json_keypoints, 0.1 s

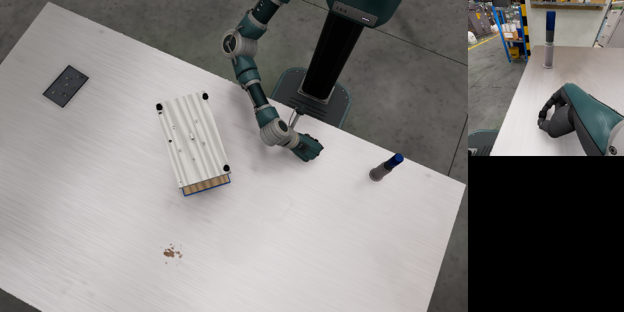R 398 84 20, -54 15 -83, 27 96 0, 6, tips 15 31 124, 16 60 125, 6 45 62, -10 43 56, -21 41 51. Base. Camera 943 26 1310, -28 -13 -95, -44 90 1
{"arm": {"points": [462.6, 65.4, 119.4, 394.2, 71.2, 20.1, 401.3, 96.4, 20.1], "thumb": [15.0, 31.2, 124.1], "index": [15.6, 59.7, 125.5], "middle": [6.2, 45.1, 62.3], "ring": [-9.7, 43.2, 55.7], "little": [-21.3, 41.5, 51.2]}, "base": [0.0, 0.0, 0.000]}

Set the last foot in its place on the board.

{"arm": {"points": [462.5, 65.3, 119.4, 395.0, 74.2, 20.1, 400.5, 93.5, 20.1], "thumb": [15.9, 40.2, 122.3], "index": [16.4, 51.7, 123.3], "middle": [6.2, 45.2, 62.3], "ring": [-9.8, 43.5, 55.5], "little": [-21.0, 41.5, 51.2]}}
